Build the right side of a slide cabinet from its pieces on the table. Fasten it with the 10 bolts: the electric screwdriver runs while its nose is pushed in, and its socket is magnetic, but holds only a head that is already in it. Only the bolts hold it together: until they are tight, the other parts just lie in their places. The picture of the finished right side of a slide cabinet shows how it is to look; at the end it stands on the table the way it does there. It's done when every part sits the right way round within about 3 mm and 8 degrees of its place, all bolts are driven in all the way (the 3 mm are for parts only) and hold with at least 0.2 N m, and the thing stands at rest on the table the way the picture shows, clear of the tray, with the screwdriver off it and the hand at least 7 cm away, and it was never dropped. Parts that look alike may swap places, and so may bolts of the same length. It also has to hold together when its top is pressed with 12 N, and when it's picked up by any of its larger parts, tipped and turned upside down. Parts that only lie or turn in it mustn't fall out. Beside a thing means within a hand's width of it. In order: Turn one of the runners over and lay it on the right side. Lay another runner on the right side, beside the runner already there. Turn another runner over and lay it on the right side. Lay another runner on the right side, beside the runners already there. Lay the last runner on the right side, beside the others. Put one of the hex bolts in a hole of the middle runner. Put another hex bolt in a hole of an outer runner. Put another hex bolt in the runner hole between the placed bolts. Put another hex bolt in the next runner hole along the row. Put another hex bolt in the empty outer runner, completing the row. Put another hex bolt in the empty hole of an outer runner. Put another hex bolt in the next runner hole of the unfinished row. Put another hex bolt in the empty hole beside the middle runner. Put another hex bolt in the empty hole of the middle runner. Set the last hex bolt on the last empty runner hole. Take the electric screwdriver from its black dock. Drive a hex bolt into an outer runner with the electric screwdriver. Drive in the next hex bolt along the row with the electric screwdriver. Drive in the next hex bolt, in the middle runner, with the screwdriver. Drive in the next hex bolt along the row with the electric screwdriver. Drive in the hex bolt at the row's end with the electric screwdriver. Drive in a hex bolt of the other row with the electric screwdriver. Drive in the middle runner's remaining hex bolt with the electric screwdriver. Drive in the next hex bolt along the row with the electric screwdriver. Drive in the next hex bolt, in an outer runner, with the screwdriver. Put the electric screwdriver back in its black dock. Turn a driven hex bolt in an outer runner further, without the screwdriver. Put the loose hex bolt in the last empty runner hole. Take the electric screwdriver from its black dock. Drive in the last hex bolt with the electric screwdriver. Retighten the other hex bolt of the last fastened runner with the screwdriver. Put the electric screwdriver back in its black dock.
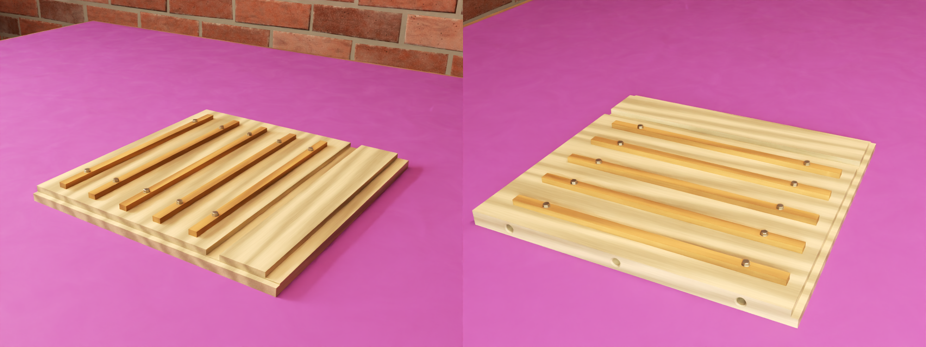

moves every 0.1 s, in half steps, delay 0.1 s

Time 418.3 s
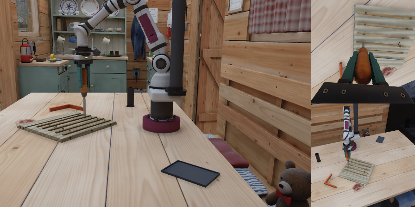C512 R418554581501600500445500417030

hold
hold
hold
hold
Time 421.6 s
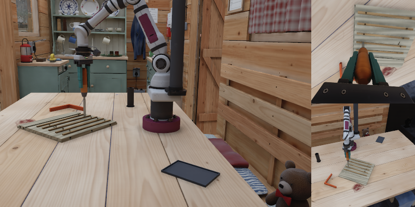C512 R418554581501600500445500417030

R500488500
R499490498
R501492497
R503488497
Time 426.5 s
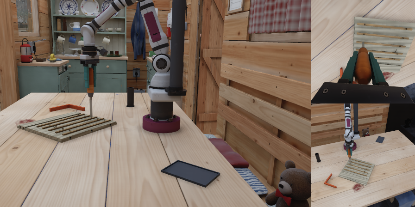C512 R427553574501600500445500417030

R500500500
R500498500
R500498500
hold
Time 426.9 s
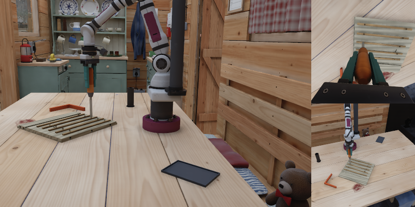C512 R427553574501600500445500417030

hold
hold
hold
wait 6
R500502500
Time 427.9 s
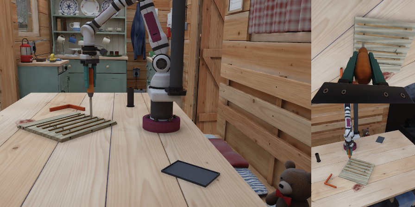C512 R427553574501600500445500417030

R500504500
R500504500
R500506500
hold
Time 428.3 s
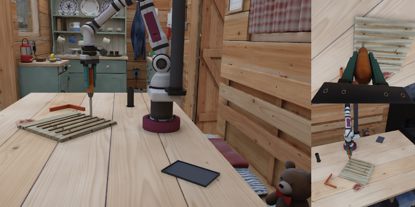C512 R427553574501600500445500417030

R500506500
R500508500
hold
hold
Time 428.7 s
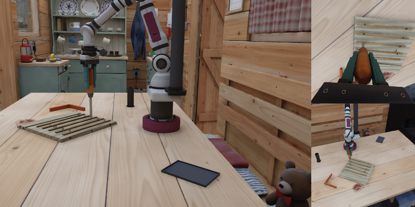C512 R427553574501600500445500417030

hold
hold
hold
R500506500
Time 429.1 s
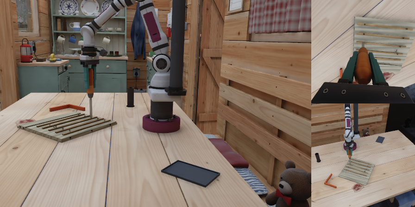C512 R427554574501600500444500417030

hold
hold
hold
hold
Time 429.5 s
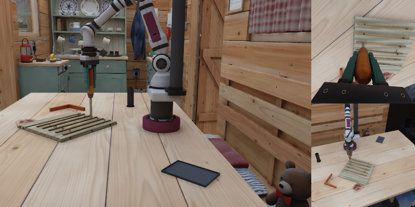C512 R427554574501600500444500417030

hold
hold
hold
hold
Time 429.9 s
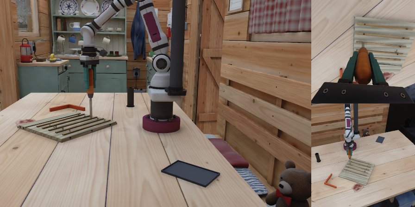C512 R427554574501600500444500417030

hold
hold
hold
hold
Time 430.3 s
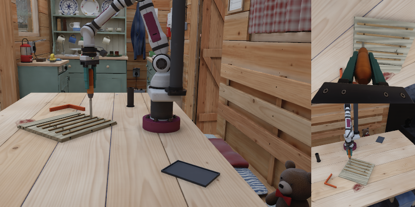C512 R427554574501600500444500417030

hold
R500506500
hold
hold
hold
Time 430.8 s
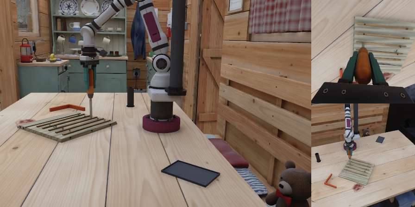C512 R427554574501600500444500417030

hold
hold
hold
R500506500
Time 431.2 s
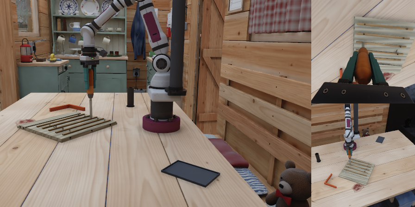C512 R427554574501600500444500417030

hold
hold
hold
hold
